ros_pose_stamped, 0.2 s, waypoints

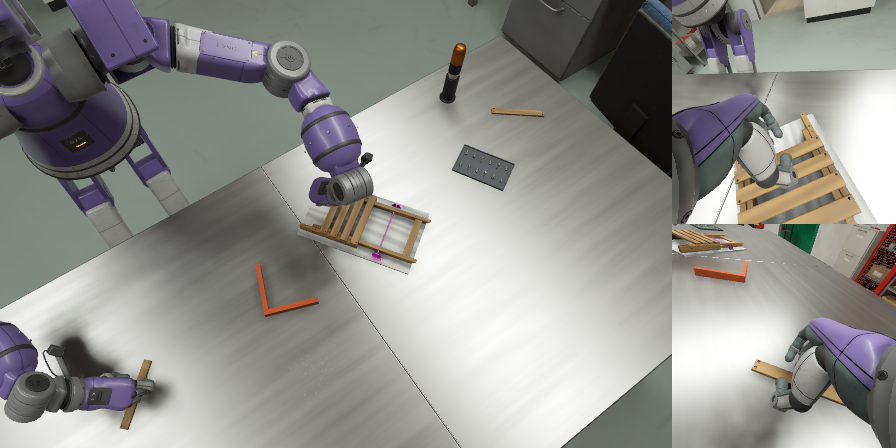R 495 -159 17, -24 22 -94, 70 72 -1, 16, tips 17 25 106, 17 68 108, 6 43 74, -10 40 66. L 373 455 55, -1 30 -95, 81 56 17, 16, tips 17 -25 106, 17 -68 107, 7 -44 74, -10 -41 66. Base. Camera 896 149 1100, -39 23 -89, 55 83 -3
right_pose: {position: {x: 0.4947, y: -0.1594, z: 0.0168}, orientation: {x: -0.372, y: -0.913, z: -0.059, w: 0.155}}
right_gripper: {position: 0.0155}
right_thumb: {thumb_x: 0.0174, thumb_y: 0.0253, thumb_z: 0.1063}
right_index: {index_x: 0.0174, index_y: 0.0684, index_z: 0.1077}
right_middle: {middle_x: 0.0064, middle_y: 0.0431, middle_z: 0.0738}
right_ring: {ring_x: -0.0102, ring_y: 0.0402, ring_z: 0.0657}
left_pose: {position: {x: 0.3732, y: 0.4545, z: 0.0553}, orientation: {x: -0.450, y: -0.880, z: -0.133, w: 0.075}}
left_gripper: {position: 0.0158}
left_thumb: {thumb_x: 0.0171, thumb_y: -0.0252, thumb_z: 0.1062}
left_index: {index_x: 0.0171, index_y: -0.0682, index_z: 0.1074}
left_middle: {middle_x: 0.0065, middle_y: -0.0438, middle_z: 0.0737}
left_ring: {ring_x: -0.0099, ring_y: -0.0406, ring_z: 0.0662}
base: {forward: 0.0000, left: 0.0000, turn_left: 0.000}

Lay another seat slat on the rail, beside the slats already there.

right_pose: {position: {x: 0.4937, y: -0.1575, z: 0.0170}, orientation: {x: -0.372, y: -0.912, z: -0.063, w: 0.162}}
right_gripper: {position: 0.0157}
right_thumb: {thumb_x: 0.0175, thumb_y: 0.0256, thumb_z: 0.1071}
right_index: {index_x: 0.0176, index_y: 0.0686, index_z: 0.1076}
right_middle: {middle_x: 0.0064, middle_y: 0.0438, middle_z: 0.0732}
right_ring: {ring_x: -0.0102, ring_y: 0.0402, ring_z: 0.0658}
left_pose: {position: {x: 0.3731, y: 0.4544, z: 0.0553}, orientation: {x: -0.450, y: -0.880, z: -0.132, w: 0.075}}
left_thumb: {thumb_x: 0.0171, thumb_y: -0.0257, thumb_z: 0.1062}
left_index: {index_x: 0.0169, index_y: -0.0682, index_z: 0.1074}
left_middle: {middle_x: 0.0065, middle_y: -0.0439, middle_z: 0.0738}
left_ring: {ring_x: -0.0099, ring_y: -0.0408, ring_z: 0.0657}
base: {forward: 0.0000, left: -0.0001, turn_left: 0.000}
